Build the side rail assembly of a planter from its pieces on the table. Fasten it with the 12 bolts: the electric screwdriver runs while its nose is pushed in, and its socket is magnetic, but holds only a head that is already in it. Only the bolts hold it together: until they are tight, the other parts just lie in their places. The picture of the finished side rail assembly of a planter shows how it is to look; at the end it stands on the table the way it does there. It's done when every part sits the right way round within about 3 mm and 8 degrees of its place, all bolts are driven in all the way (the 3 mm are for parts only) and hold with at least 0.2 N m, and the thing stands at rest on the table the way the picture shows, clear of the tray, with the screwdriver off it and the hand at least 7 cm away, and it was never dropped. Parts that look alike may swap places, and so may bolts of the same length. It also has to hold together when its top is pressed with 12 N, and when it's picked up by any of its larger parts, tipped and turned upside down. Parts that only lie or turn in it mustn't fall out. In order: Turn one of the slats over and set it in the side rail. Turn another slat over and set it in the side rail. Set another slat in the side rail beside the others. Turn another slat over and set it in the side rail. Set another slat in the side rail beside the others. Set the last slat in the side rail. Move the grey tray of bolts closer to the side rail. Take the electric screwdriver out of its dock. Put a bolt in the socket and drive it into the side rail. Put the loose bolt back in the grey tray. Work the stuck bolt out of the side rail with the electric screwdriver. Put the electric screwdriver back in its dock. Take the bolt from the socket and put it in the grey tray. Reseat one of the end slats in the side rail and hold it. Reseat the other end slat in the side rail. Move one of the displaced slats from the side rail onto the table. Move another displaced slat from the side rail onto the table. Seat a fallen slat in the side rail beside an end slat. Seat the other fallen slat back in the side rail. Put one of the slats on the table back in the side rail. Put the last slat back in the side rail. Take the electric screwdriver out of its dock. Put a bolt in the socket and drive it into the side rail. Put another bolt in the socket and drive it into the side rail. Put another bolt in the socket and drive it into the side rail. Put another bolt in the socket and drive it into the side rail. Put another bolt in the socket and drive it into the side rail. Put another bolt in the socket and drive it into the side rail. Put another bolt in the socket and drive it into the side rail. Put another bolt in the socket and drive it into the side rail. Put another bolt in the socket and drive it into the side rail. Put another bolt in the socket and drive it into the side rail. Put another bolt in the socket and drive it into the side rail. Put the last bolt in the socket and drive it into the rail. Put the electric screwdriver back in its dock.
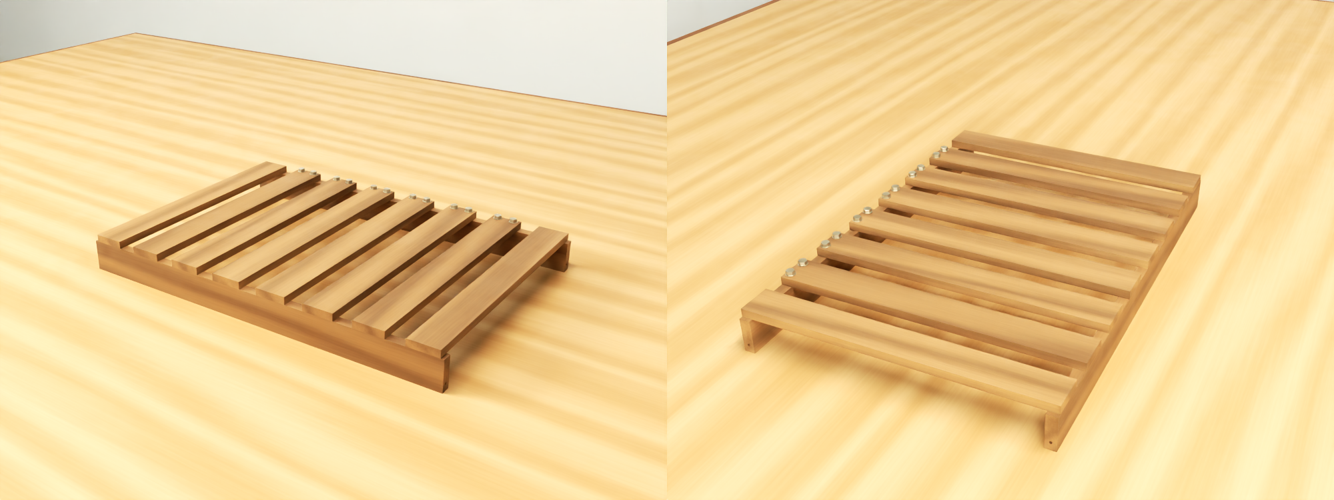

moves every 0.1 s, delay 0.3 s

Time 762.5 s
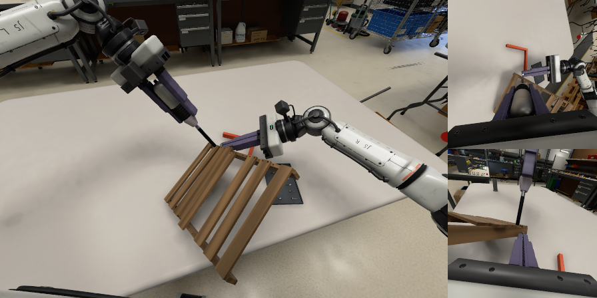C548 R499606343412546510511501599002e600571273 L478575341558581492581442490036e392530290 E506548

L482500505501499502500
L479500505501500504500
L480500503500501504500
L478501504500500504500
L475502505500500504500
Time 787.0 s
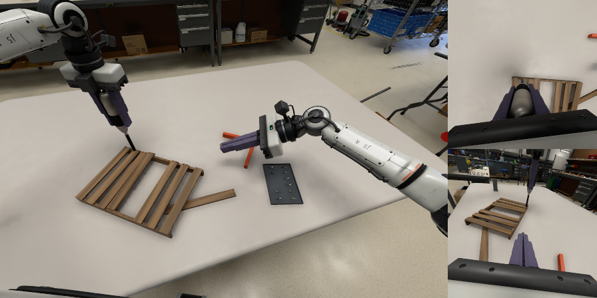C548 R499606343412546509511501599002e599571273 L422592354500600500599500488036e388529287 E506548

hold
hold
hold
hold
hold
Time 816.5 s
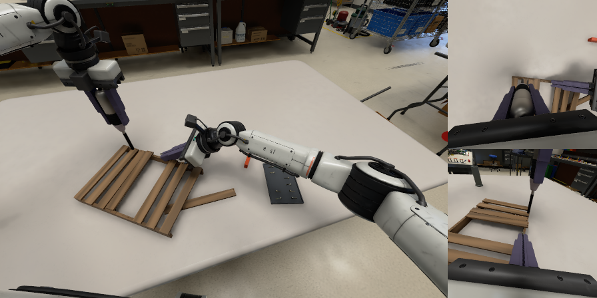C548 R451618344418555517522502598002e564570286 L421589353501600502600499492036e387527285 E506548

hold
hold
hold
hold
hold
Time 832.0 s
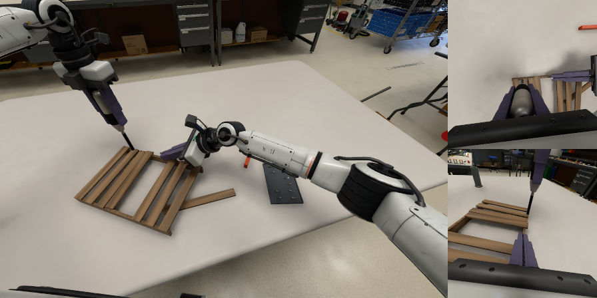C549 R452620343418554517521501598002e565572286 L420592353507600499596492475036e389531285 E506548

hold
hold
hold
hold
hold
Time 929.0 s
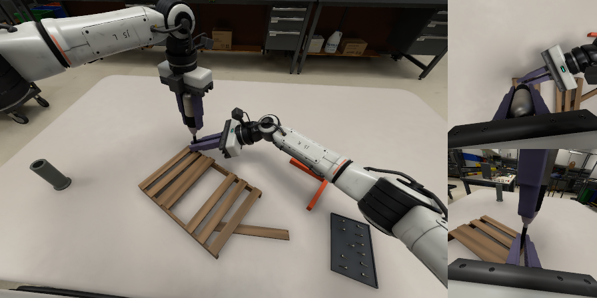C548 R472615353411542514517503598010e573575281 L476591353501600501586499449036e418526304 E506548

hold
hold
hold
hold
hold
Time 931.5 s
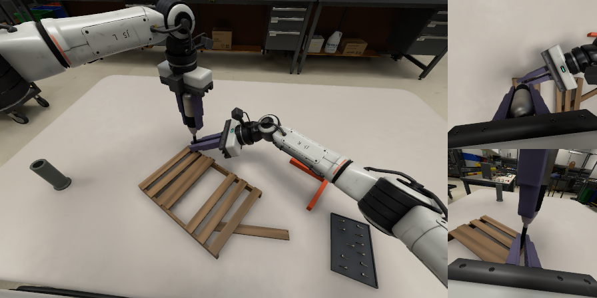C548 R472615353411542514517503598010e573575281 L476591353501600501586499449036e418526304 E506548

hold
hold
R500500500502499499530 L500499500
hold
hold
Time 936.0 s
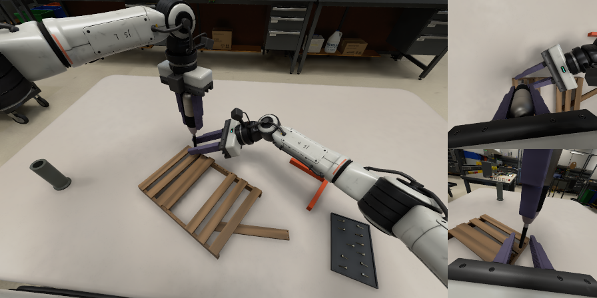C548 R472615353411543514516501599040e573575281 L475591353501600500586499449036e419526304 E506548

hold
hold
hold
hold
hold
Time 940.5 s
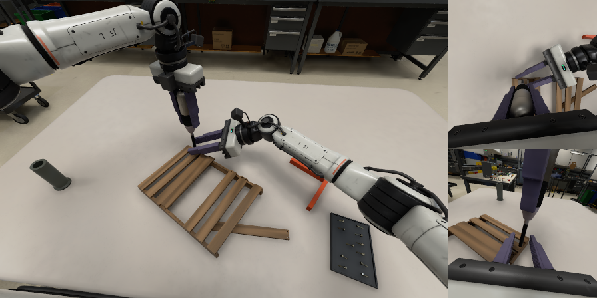C548 R472615353411543514516501599040e573575281 L473590353508600498586492450036e414527303 E506548

hold
hold
hold
hold
hold
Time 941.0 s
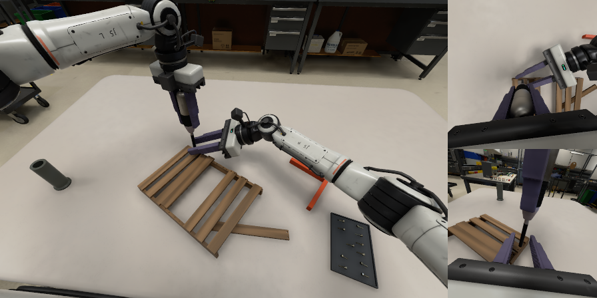C548 R472615353411543514516501599040e573575281 L473590353508600498586492450036e414527303 E506548

hold
hold
hold
hold
hold
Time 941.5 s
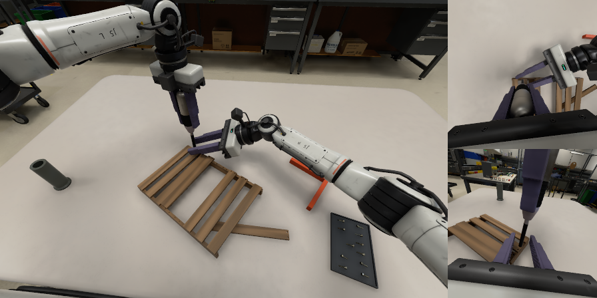C548 R472615353411543514516501599040e573575281 L473590353508600498586492450036e414527303 E506548

hold
hold
hold
hold
hold
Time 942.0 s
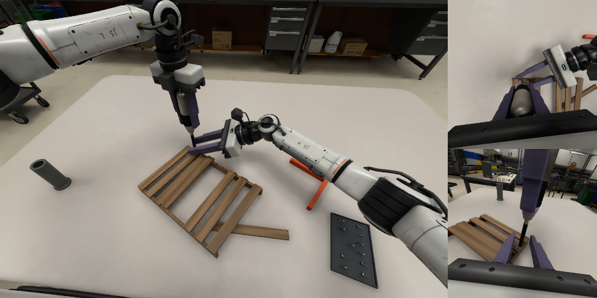C548 R472615353411543514516501599040e573575281 L473590353508600498586492450036e414527303 E506548

hold
hold
hold
hold
hold
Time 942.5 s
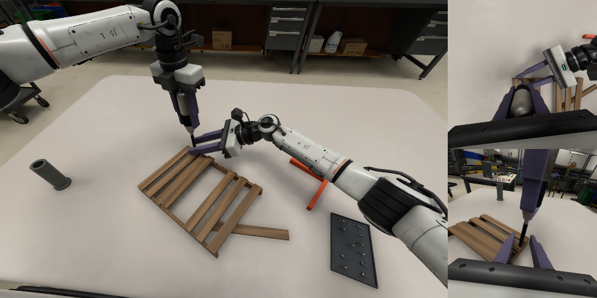C548 R472615353411543514516501599040e573575281 L473590353508600498586492450036e414527303 E506548

hold
hold
hold
hold
hold
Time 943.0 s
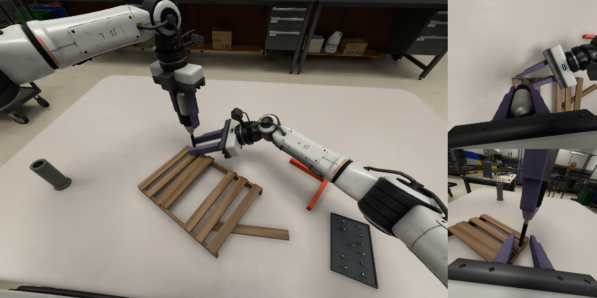C548 R472615353411543514516501599040e573575281 L473590353508600498586492450036e414527303 E506548

hold
hold
hold
hold
hold
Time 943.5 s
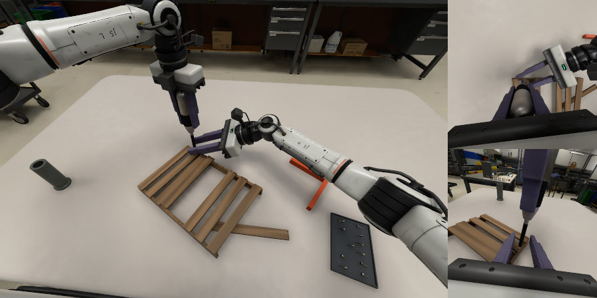C548 R472615353411543514516501599040e573575281 L473590353508600498586492450036e414527303 E506548

hold
hold
hold
hold
hold
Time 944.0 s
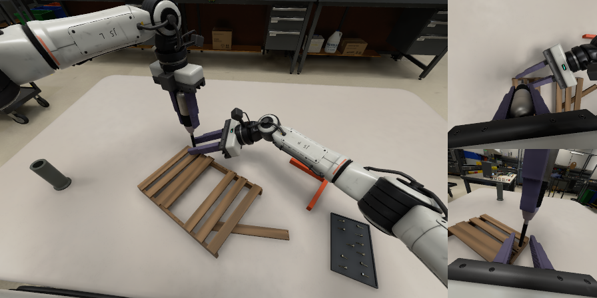C548 R472615353411543514516501599040e573575281 L473590353508600498586492450036e414527303 E506548

hold
hold
hold
hold
hold
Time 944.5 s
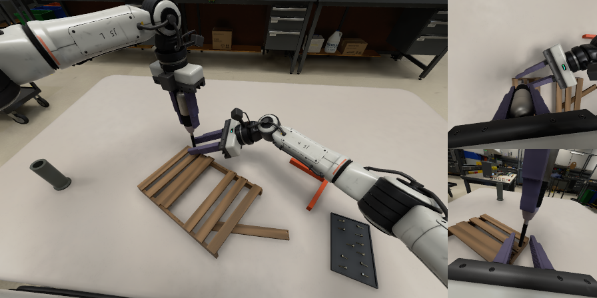C548 R472615353411543514516501599040e573575281 L473590353508600498586492450036e414527303 E506548

hold
hold
hold
hold
hold
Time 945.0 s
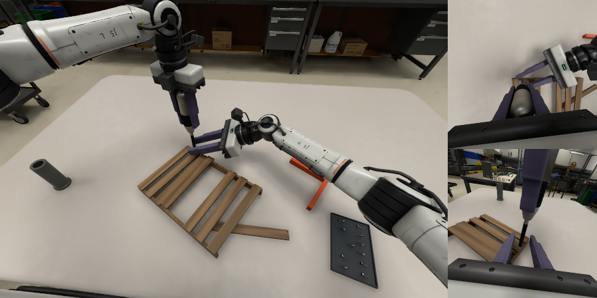C548 R472615353411543514516501599040e573575281 L473590353508600498586493450036e414527303 E506548

hold
hold
hold
hold
hold
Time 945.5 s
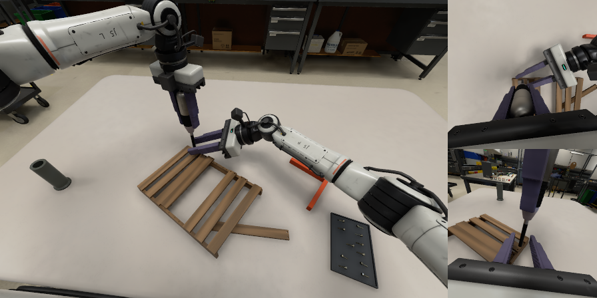C548 R472615353411543514516501599040e573575281 L473590353508600498586492450036e414527303 E506548

hold
hold
hold
hold
hold
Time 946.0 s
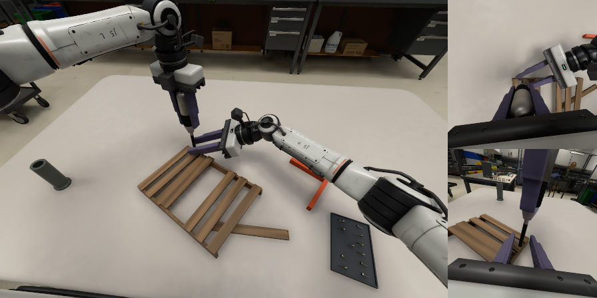C548 R472615353411543514516501599040e573575281 L473590353508600498586492450036e414527303 E506548

hold
hold
hold
hold
hold
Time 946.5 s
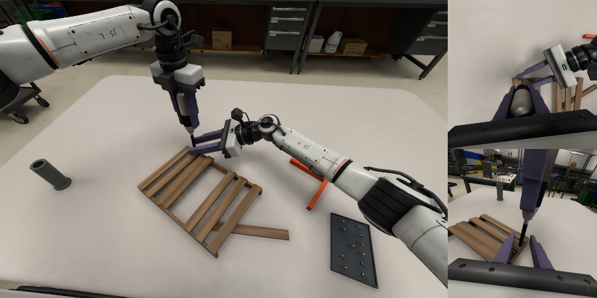C548 R472615353411543514516501599040e573575281 L473590353508600498586492450036e414527303 E506548

hold
hold
hold
hold
hold
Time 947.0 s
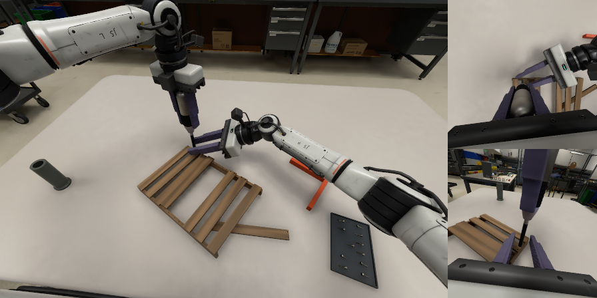C548 R472615353411543514516501599040e573575281 L473590353508600498586492450036e414527303 E506548

hold
hold
hold
hold
hold
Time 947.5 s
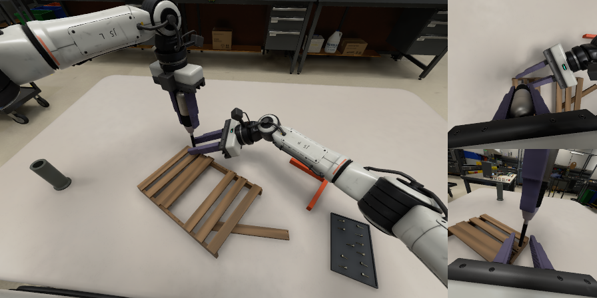C548 R472615353411543514516501599040e573575281 L473590353508600498586492450036e414527303 E506548

hold
hold
hold
hold
hold
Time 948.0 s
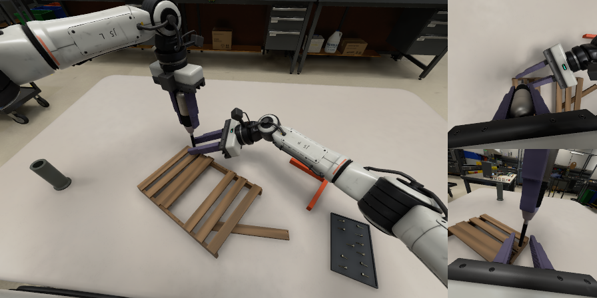C548 R472615353411543514516501599040e573575281 L473590353508600498586492450036e414527303 E506548

hold
hold
hold
hold
hold
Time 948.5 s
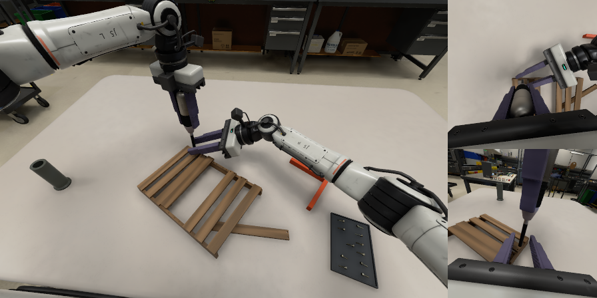C548 R472615353411543514516501599040e573575281 L473590353508600498586492450036e414527303 E506548

hold
hold
hold
R501499500 L502501501501500497500
R503498499 L503501500502500499500
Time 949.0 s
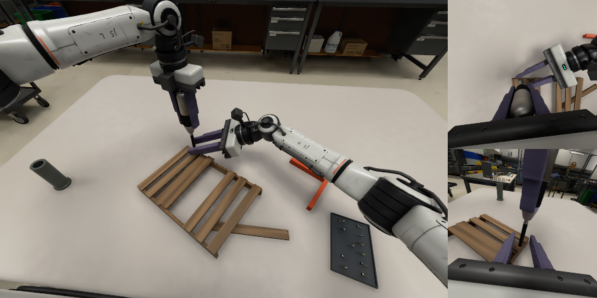C548 R472615353411543514516501599040e573575281 L473590353507600498586493450036e414527303 E506548

R507497499 L504501500502500500500
R510496499 L504501500502500500500
R511494498 L504501500502500500500
R510494497500500500460 L504500500501500500500
R509496499 L504500501501500501500
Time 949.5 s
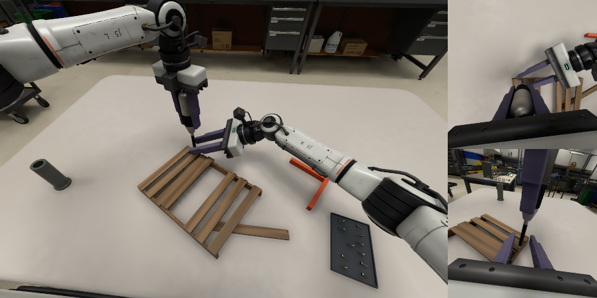C548 R473614353411543514516501599040e575575281 L474590353505600499586495450036e416527303 E506548

R507497499 L504499501
hold
R501499500
hold
hold
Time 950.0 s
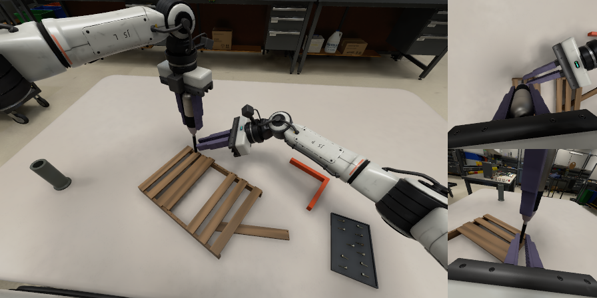C548 R479612352411543515517501599004e580574280 L475591353501600500586499450036e418526304 E506548

hold
hold
L501499500
hold
hold
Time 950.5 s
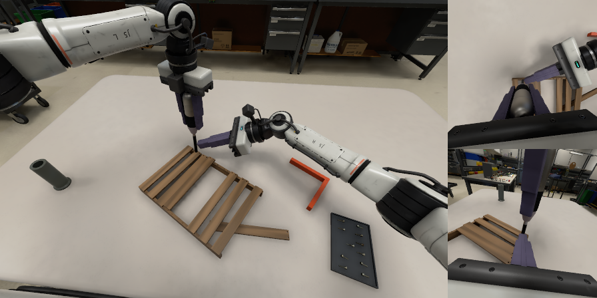C548 R479611352411543515517501599000e580574280 L476591353501600500586499450036e419526304 E506548

hold
hold
hold
hold
hold
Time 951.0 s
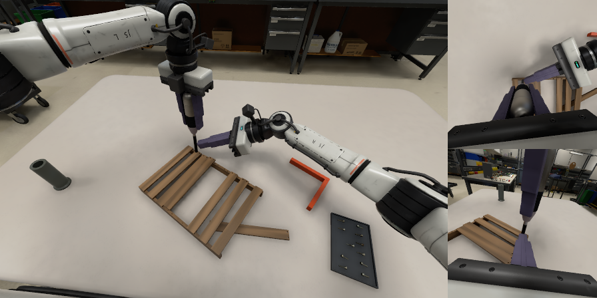C548 R479611352411543515517501599000e580574280 L476591353501600500586499450036e419526304 E506548

hold
hold
hold
hold
hold
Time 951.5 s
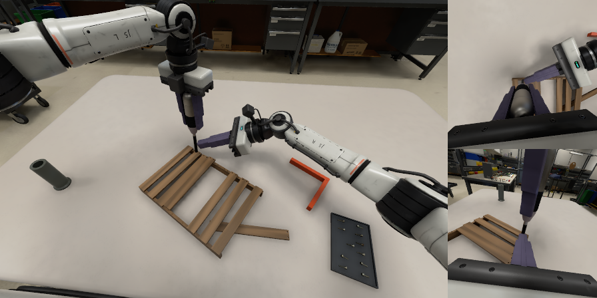C548 R479611352411543515517501599000e580574280 L476591353501600500586499450036e419526304 E506548

hold
hold
hold
hold
hold
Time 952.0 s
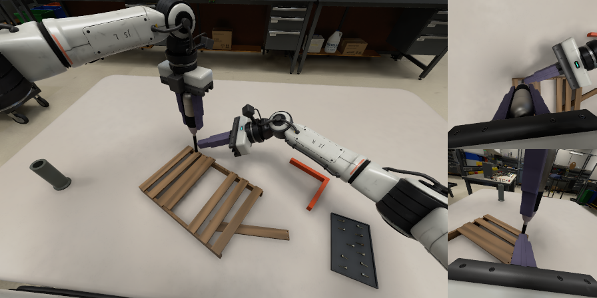C548 R479611352411543515517501599000e580574280 L476591353501600500586499450036e419526304 E506548

hold
hold
hold
hold
hold
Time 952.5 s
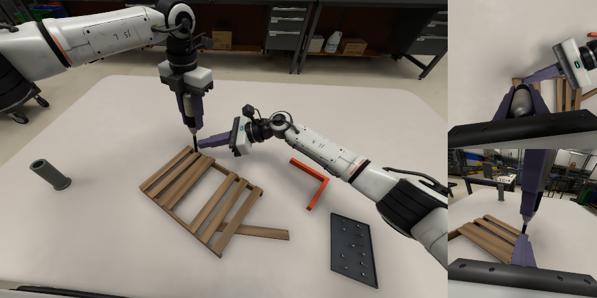C548 R479611352411543515517501599000e580574280 L476591353501600500586499449036e419526304 E506548

hold
hold
hold
hold
hold
